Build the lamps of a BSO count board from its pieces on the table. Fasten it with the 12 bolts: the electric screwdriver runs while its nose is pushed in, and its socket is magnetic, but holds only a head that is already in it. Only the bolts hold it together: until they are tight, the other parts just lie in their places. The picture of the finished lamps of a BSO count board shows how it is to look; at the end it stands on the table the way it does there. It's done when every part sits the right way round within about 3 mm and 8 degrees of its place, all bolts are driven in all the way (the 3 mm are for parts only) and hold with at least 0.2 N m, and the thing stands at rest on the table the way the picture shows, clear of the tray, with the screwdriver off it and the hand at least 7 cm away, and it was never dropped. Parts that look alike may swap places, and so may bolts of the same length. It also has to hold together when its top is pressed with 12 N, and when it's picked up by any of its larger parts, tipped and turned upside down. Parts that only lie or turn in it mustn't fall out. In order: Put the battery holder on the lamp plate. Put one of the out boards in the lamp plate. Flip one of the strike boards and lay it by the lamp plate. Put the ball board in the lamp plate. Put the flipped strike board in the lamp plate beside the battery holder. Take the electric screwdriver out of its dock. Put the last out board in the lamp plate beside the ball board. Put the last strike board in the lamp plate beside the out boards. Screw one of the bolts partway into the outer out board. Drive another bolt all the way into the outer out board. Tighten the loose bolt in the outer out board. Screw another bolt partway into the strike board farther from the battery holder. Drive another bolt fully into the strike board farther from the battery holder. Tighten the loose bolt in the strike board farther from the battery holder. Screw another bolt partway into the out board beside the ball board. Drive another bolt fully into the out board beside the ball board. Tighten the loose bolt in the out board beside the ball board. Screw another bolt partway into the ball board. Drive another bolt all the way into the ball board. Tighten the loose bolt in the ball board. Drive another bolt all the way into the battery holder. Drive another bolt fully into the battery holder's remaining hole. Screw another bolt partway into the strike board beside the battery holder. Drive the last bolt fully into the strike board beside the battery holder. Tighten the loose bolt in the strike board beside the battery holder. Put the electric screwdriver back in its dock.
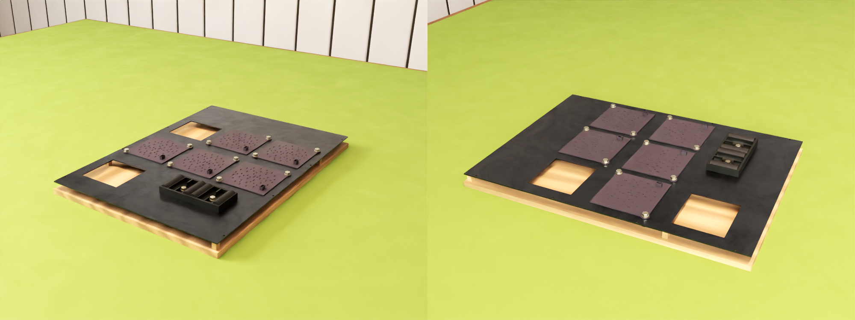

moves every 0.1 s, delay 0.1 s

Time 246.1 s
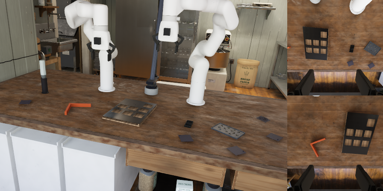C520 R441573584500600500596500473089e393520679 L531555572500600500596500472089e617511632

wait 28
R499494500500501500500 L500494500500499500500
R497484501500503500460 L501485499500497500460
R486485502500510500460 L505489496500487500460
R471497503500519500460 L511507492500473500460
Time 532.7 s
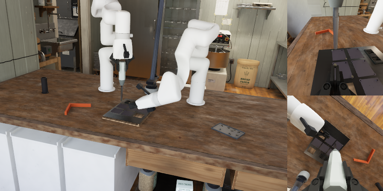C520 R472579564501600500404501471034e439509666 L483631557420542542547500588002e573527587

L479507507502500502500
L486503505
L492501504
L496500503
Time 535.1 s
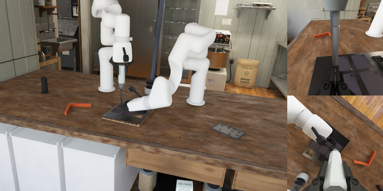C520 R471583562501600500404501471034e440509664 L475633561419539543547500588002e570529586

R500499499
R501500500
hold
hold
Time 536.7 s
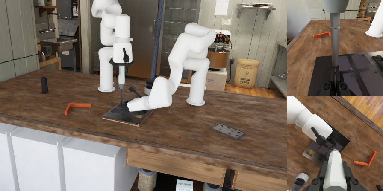C520 R472583562501600500404501471034e440509664 L475633561419539543547500588002e570529586

R500499500
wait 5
R500500500
hold
hold
hold
R500500500500502500500
R500499500500505500500
R500499500500509500500
R500499500500514499500
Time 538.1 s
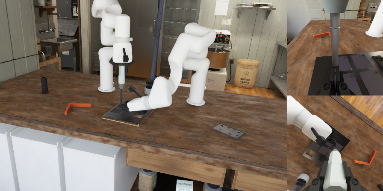C520 R472583562501600500403501476034e440509664 L475633561419539543547500588002e570529586

R500500500500518499500
R501500500500519500500
R501500500500519500500
R500500500500519500500
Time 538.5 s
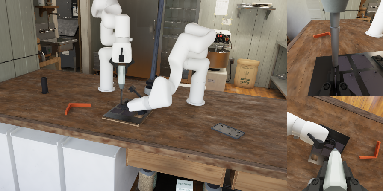C520 R472583562501600500400501503034e440509664 L475633561419539543547500588002e570529586

R500499500500519499500
R500500500500519500500
R501500500500519500500
R500500500500518500500
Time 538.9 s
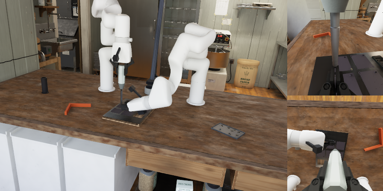C520 R472583562500600500405500532034e440509664 L475633561419539543547500588002e570529586

R500500500500519499500
R500500500499519500500
R501500500500518500500
R500500500500517500500
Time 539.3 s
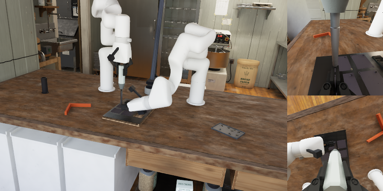C520 R472583562500600500418500557034e440509664 L475633561419539543547500588002e570529586

R500500500500515499500
R500499500500513499500
R500500500500509500500
R501500500500505500500
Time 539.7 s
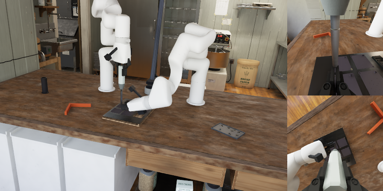C520 R472584562500600500432500574034e440509664 L475633561419539543547500588001e570529586

hold
hold
hold
hold
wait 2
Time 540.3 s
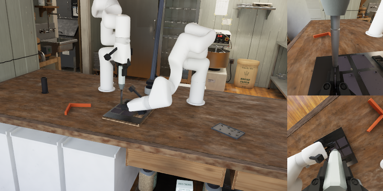C520 R472584562500600500434500575034e440509664 L475633561419539543547500588001e570529586

hold
hold
hold
hold
L500500500500500500514
L500500500500500500506
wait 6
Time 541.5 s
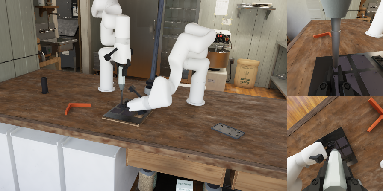C520 R472584562501600500434500575034e440509664 L475633561419539543547500588012e570529586

hold
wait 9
L503501498
L511502493499500499500
L519504487498500497500
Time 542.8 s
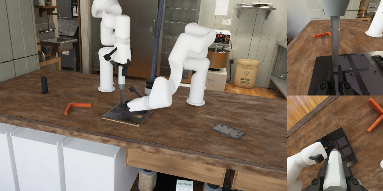C520 R472584562501600500434500575034e440509664 L477634560419539543547500588012e571529585

L522504482496500493500
R500502500 L519506483495500491500
R500509500 L514508485495500491500
R500514500 L510511492497500492500
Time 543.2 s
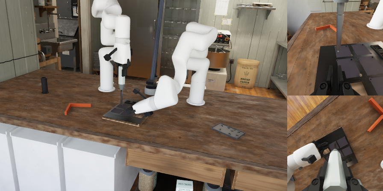C520 R472585562501600500434501575034e440509664 L485636553423550540547500588012e572528587

R500515500 L504508496498500496500
R500513500499500500500 L501506498
R499512501
R500509501
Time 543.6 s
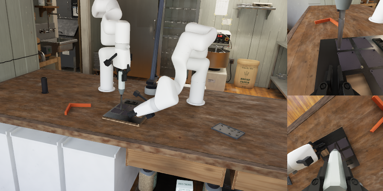C520 R472593562500600499434501575034e440509663 L486639551426554539547500588012e571528586

R500506500
R500504500
hold
hold
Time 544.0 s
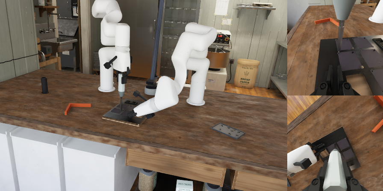C520 R472595562500600499434501575034e441509663 L486639551426554539547500588012e571528586

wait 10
R501500500 L501501500
R501501500
R501502500 L500502500
R500501499 L500502500
L500502501
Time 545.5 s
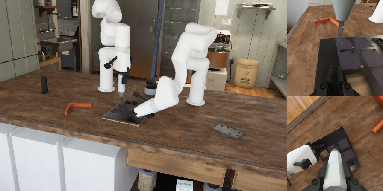C520 R472596562500600499434501575034e441509662 L486640551426554539547500588012e571529586

R499500499 L500502500
hold
R500500501
L500503500
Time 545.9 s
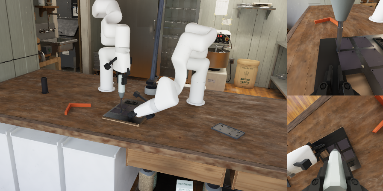C520 R472596562500600499434501576034e441509662 L486640551426554539547500588012e571529586

hold
R500499500
L500504501
R500500499
hold
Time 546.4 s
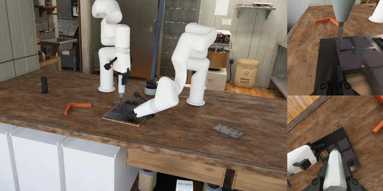C520 R472596562500600499434501575034e441509662 L486640551426554539547500588012e571529586

hold
hold
R500499500
hold
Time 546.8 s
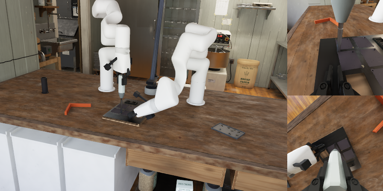C520 R472597562500600499434501575034e441510662 L486640551426554539547500588012e571529586

hold
hold
hold
hold
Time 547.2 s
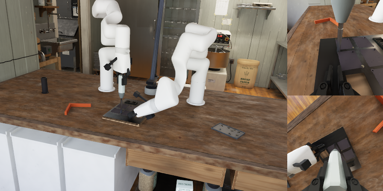C520 R472597562500600499434501575034e441510662 L486640551426554539547500588012e571529586

hold
hold
hold
hold
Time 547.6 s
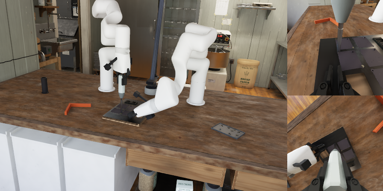C520 R472597562500600499434501575034e441510662 L486640551426554539547500588012e571529586

hold
hold
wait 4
R499500501
hold
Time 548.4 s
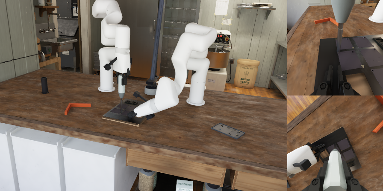C520 R472597562500600499434501575034e441510662 L486640551426554539547500588012e571529586

R500500501
R500500500
hold
R501500501
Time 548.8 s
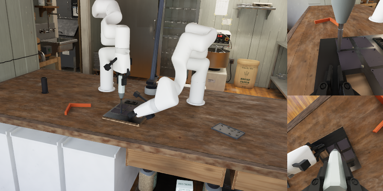C520 R472597562500600499434501575034e441509662 L486640551426554539547500588012e571529586

hold
R500500501
hold
R499500499
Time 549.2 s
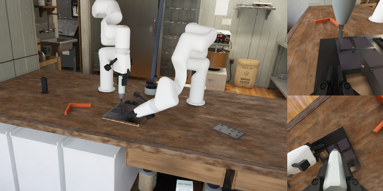C520 R472597563500600499434501575034e441509662 L486640551426554539547500588012e571529586

hold
R500500500
hold
hold
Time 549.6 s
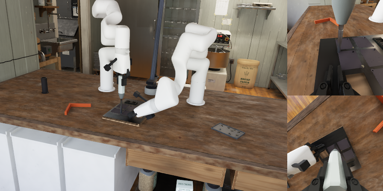C520 R472597563501600499434501576034e441509662 L486640551426554539547500588012e571529586

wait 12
R500501500
R500502500
R500504500
R500505500
R500505500
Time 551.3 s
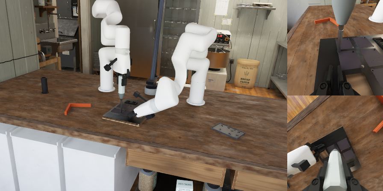C520 R472598562500600499434501575034e441510662 L486640551426554539547500588012e571529586

hold
hold
R499504501
hold
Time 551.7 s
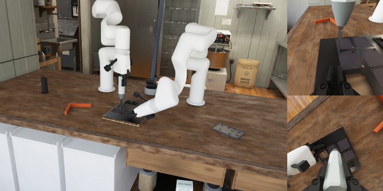C520 R472598562500600500434500575034e441510662 L486640551426554539547500588012e571529586

hold
R500504500
hold
hold
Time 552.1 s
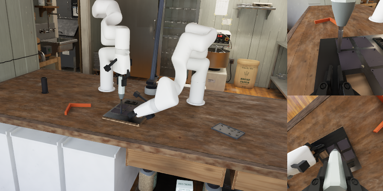C520 R472598562500600500434500575034e441510661 L486640551426554539547500588012e571529586

hold
hold
hold
hold
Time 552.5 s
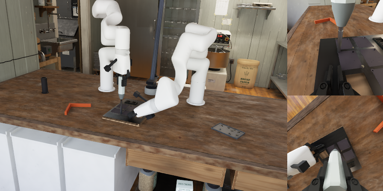C520 R472598562500600500434500575034e441510661 L486640551426554539547500588012e571529586

hold
hold
hold
hold
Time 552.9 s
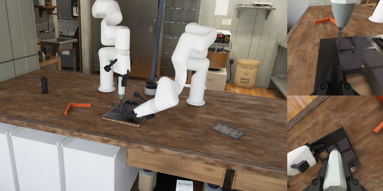C520 R472599562500600500434500575034e441510661 L486640551426554539547500588012e571529586

hold
hold
hold
hold
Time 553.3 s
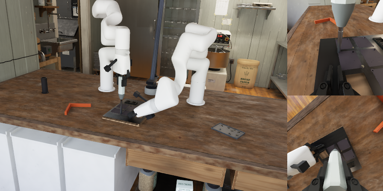C520 R472599562500600500434501575034e441510661 L486640551426554539547500588012e571529586

hold
hold
hold
hold
